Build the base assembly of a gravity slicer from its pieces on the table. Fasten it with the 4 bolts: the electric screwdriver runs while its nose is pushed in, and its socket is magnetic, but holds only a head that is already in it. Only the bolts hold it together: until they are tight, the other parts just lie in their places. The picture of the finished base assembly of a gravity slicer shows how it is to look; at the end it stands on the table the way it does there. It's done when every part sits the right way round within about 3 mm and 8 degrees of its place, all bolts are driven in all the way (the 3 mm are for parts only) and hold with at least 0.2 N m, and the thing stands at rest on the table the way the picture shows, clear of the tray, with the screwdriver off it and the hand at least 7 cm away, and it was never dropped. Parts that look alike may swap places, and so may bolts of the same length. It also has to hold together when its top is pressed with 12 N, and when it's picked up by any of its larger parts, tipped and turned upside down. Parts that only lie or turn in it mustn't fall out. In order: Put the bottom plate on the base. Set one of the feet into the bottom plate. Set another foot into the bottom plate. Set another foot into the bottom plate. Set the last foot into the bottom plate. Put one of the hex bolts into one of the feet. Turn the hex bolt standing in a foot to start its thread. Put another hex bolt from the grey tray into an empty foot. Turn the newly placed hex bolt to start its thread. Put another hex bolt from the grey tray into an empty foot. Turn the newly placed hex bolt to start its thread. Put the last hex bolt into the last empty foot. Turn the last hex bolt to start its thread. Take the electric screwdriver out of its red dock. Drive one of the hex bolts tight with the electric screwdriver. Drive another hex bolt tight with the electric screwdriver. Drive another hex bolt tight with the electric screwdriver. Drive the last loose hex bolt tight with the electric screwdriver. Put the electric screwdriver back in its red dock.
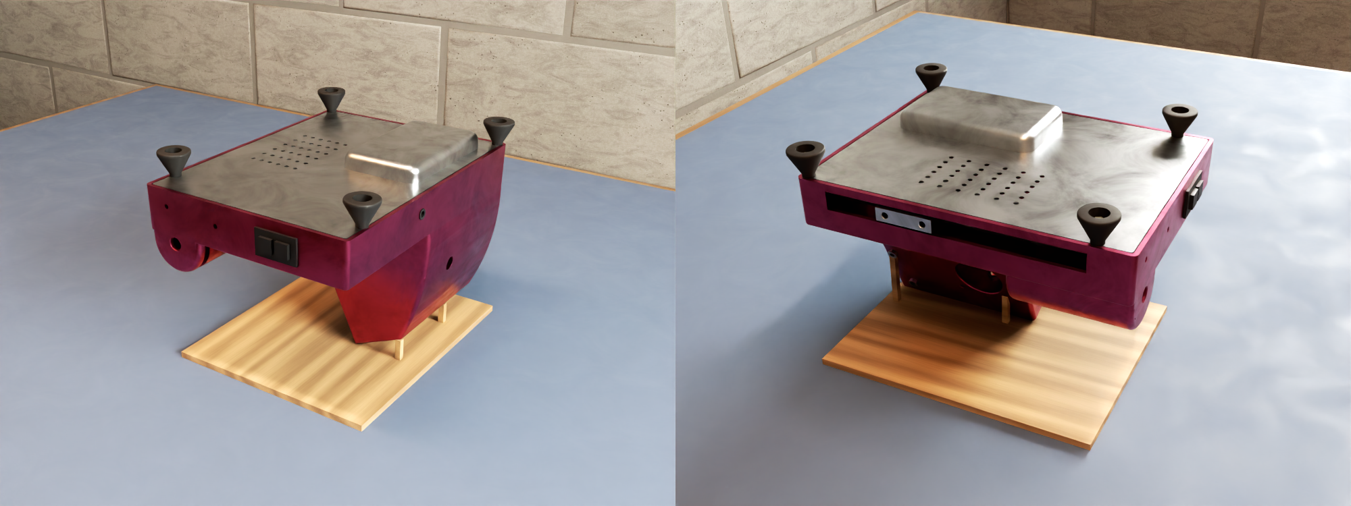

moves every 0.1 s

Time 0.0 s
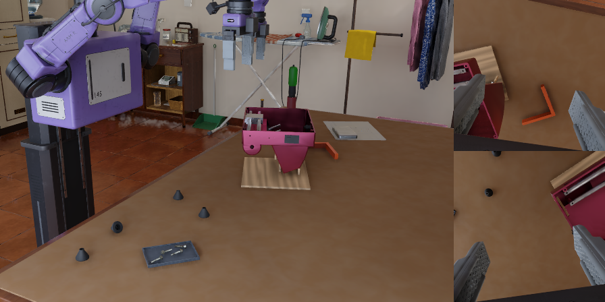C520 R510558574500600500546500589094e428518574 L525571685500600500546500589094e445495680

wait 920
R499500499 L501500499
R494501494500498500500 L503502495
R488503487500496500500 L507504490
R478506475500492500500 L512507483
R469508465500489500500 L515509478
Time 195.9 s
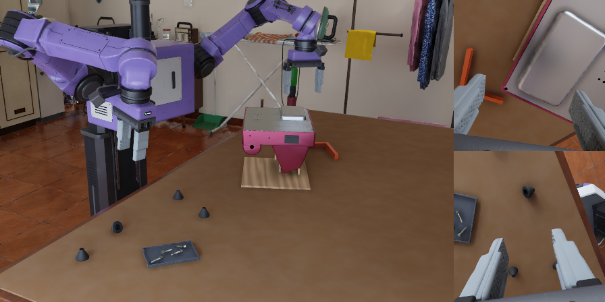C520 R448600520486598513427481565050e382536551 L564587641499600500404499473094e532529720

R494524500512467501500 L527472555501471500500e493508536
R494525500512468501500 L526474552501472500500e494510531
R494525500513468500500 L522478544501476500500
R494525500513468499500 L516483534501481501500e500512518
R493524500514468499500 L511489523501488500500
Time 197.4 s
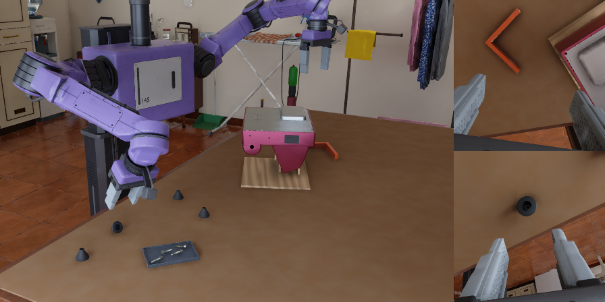C520 R441631520459584537426494433050e394558540 L576575664499600500424500435094e530535734

R498526500
R499520500503496499500
R499512500
R500505500
hold
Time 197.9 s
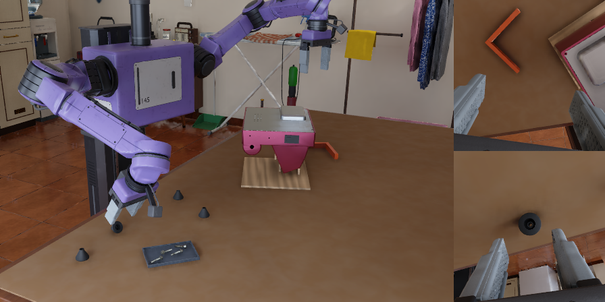C520 R440638520457582539433500426050e396562539 L576575664499600500424500435094e530535734

hold
hold
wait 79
R500500500500500500494
R498502501500499500500
R496507502500498500500
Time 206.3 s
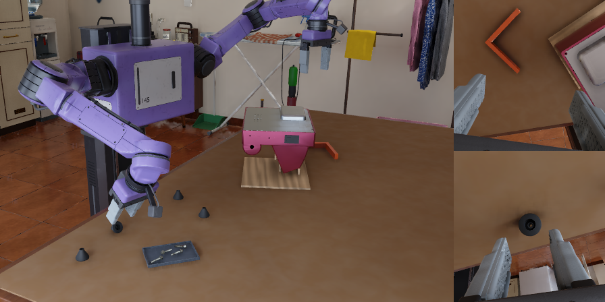C520 R440638520457582539433500426044e396562539 L576575664499600500424500435094e530535734

R493511504500497499500
R492514504500497499500
R493515504
R495514503
R497513502
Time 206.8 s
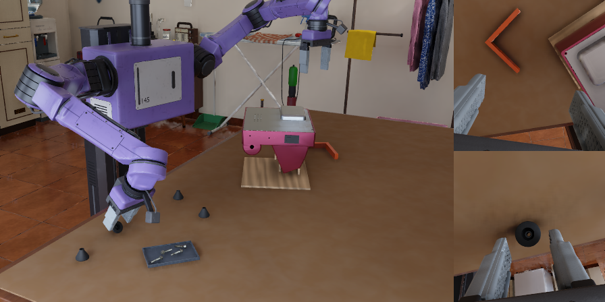C520 R437644522457582537435501424044e394564539 L575575664499600500424500435094e530535734

R498511502
R499509501
hold
hold
R500500500
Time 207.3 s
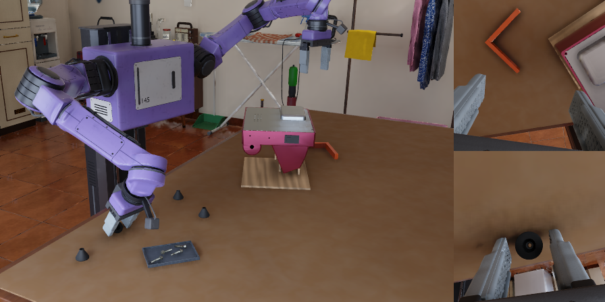C520 R437647522457582537435501424044e394566538 L576575664499600500424500435094e530535734

R500500500500500500480
hold
hold
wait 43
R500498500
R500491500
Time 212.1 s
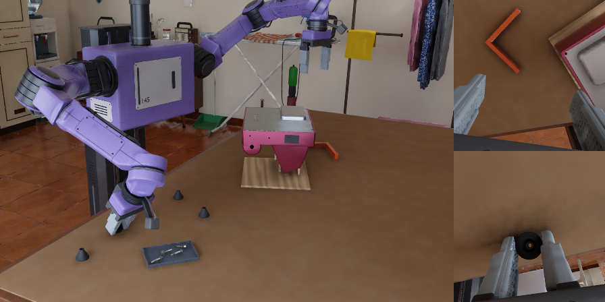C520 R437647522457582537435501424028e394566538 L576575664499600500424500435094e530535734

R501483501
R509475505500499498500
R519471511499498495500e497490502
R534472519499497491500
R546474526498496488500
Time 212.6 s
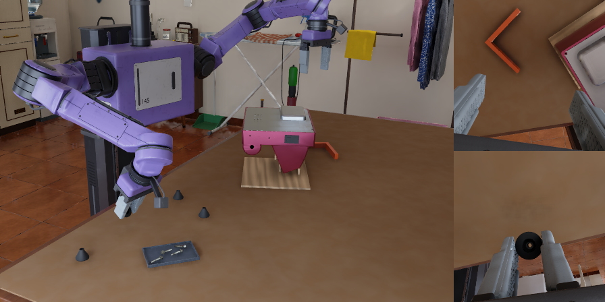C520 R444637526462585535437504422028e393562539 L575575664499600500424500435094e530535734

R554475530498495486500
R557475532498494485500
R557475532497494484500 L500500501
R557475532497494484500e516492502
R557476532497495484500
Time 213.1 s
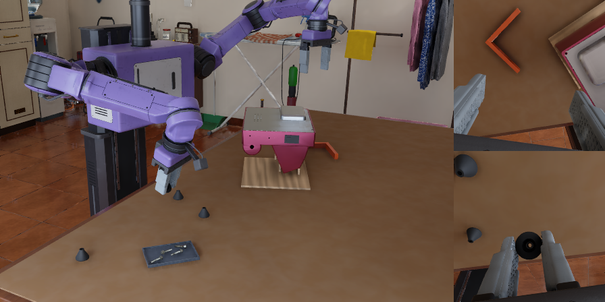C520 R468626539478593528446513417028e399557540 L576575664499600500424500435094e530535734

R558476532497495485500
R558476532496494485500
R558475532495494485500
R558475532495494484500 L500500500
R558474533495494484500e528492508
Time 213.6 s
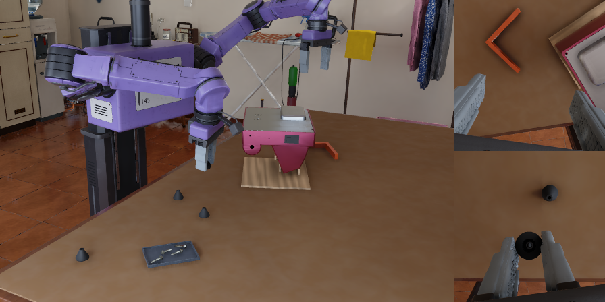C520 R492616552496598521457517412028e409552542 L576575665499600500424500435094e530535734

R558474533495494485500
R559474533494494485500
R559475532494494485500
R559474532493494485500
R558474531493493485500e535493518
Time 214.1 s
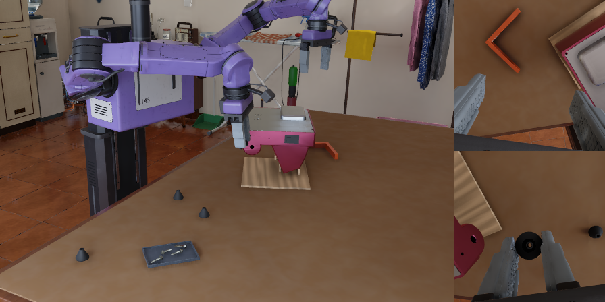C520 R516605566514598513469517407028e423548548 L576575664499600500424500435094e530535734

R558474531492494485500
R558474531492494486500
R559475531492494486500
R560478532492494486500e537498529
R561482532491494485500
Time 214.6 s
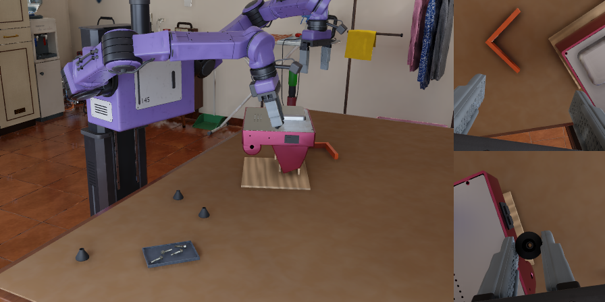C520 R541595578532595504480511403028e439545558 L576575664499600500424500435094e530535734

R561488533490494485500
R560492532490494485500
R554499529491495487500
R544506523493496490500
R528514514495497493500e517514516
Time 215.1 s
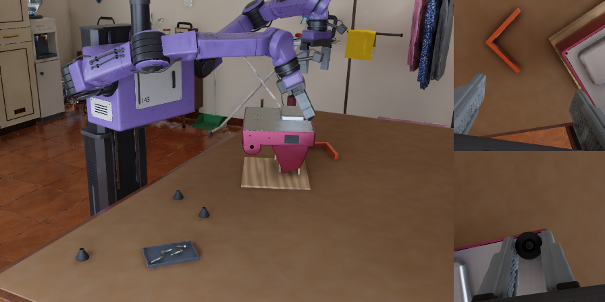C520 R563594591547588496489502401028e454547573 L576575665499600500424500435094e530534734

R514518506
R504514500
hold
hold
hold
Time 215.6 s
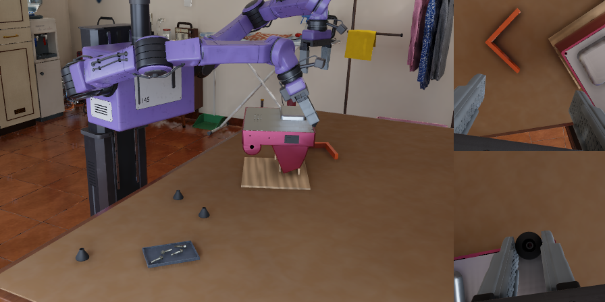C520 R565598591550587495490500401028e456551574 L575575664499600500424500435094e530534734

hold
hold
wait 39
R499501500
R498503500
R497506500
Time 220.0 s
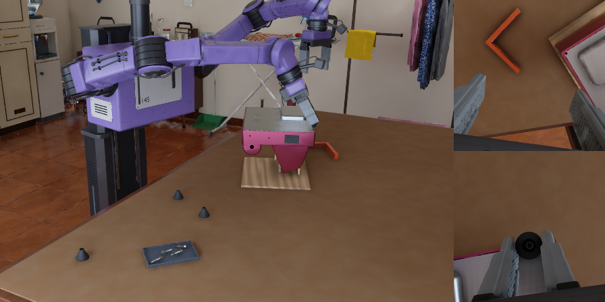C520 R565598591550587495490500401028e456551574 L576575664499600500424500435094e530534734

R497507500
R498506500
hold
R499502500500500500515
R499501500500500500514
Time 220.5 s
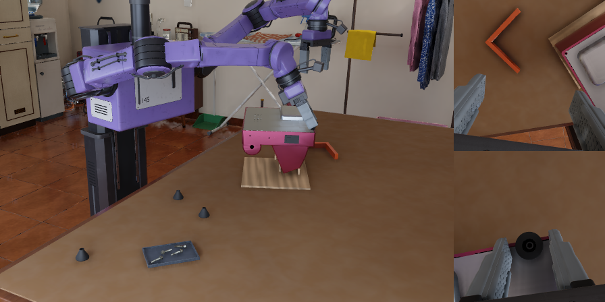C520 R564600591550587495490500401043e455551573 L576575664499600500424500435094e530534734

hold
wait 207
R500498500
R498491500
R495483499
R487478494501501502500
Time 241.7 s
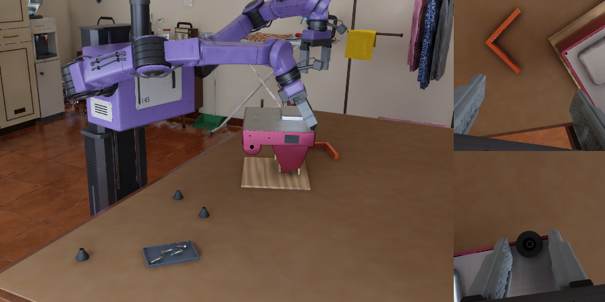C520 R564598591550587495490500401042e455550573 L576575664499600500424500435094e530534734

R478480488502502504500
R465490479503504507500
R454501471504506509500e470491470
R445511464504507511500
R442516462504508512505
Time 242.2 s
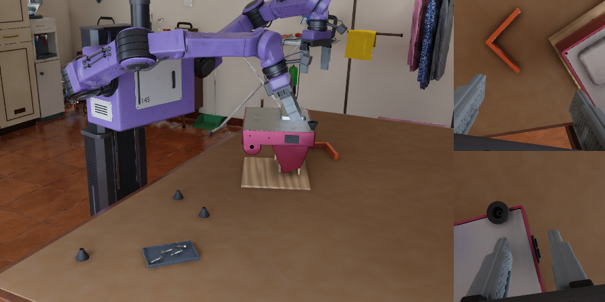C520 R549595583542591496484503401042e445545564 L576575665499600500424499435094e530535734

R442523463504508512500
R444529465504507512497e465505471
R446534466504507512500
R447538467503507512500
R448539467503507512500
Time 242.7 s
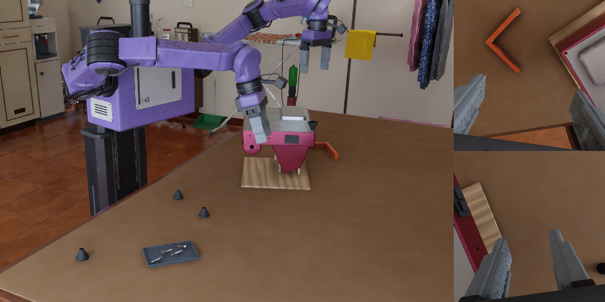C520 R526606568527596498473505404044e430546552 L576575664499600500424499435094e530535734

R448539468503507512500e470512481
R448538467503507511500
R448538467502507511500
R447539466502507511500
R449538467501507511500e472514487
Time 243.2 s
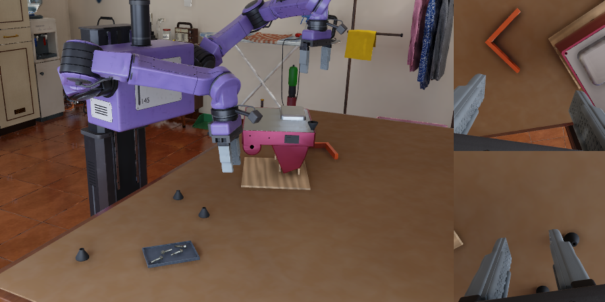C520 R505622554511599499463504407044e416551545 L575575664499600500424500435094e530535734

R453538470501507510500
R462536476501506509500
R475533484
R488527492
R496517498
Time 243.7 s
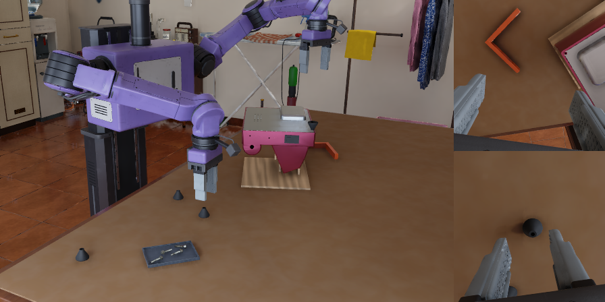C520 R490637545501600501456501410044e410556541 L575575664499600500424500435094e530535734

hold
hold
hold
hold
hold
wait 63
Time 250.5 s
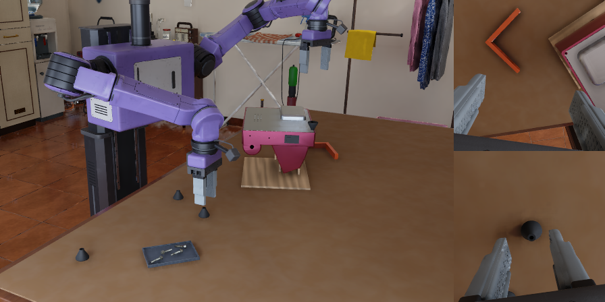C520 R490639545501600500456500410044e410557541 L575575664499600500424500435094e530535734

R499503500500500500482
R498510499
R497516499
R498518499
R499515500
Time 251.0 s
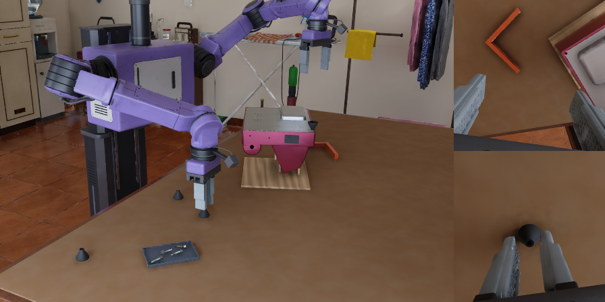C520 R489644545500600500456500410026e410559541 L575575664499600500424500435094e530535734

hold
hold
hold
R500500500500500500480
hold
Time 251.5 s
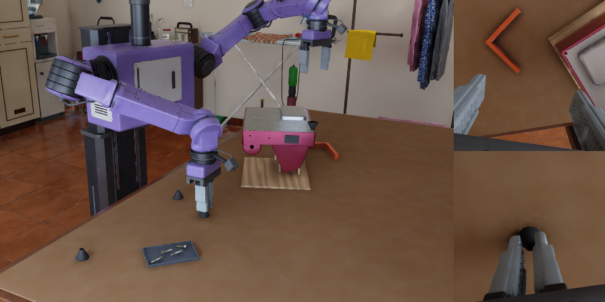C520 R489645545501600500456500410010e411559541 L575575664499600500424500435094e530535734

hold
hold
hold
hold
R500501500500500500504
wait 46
R500498500 L499500498499498501500
R500492500e497500499 L496501494498495503500
R502482502501501499500 L492502489496489506500
